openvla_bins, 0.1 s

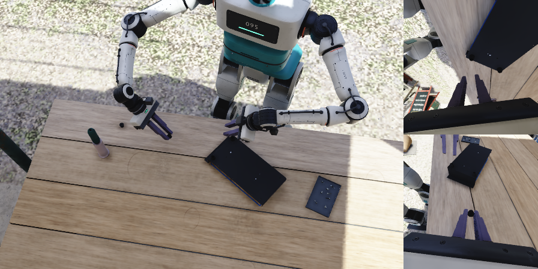R -140 0 1759, 59 60 54, -45 80 -40, 18. L 105 -19 1717, -48 15 86, -19 94 -27, 25. Base. Camera 1661, -4 -45 -89

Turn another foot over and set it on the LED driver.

144 122 121 118 147 119 0 126 127 126 143 111 127 50 128 128 128
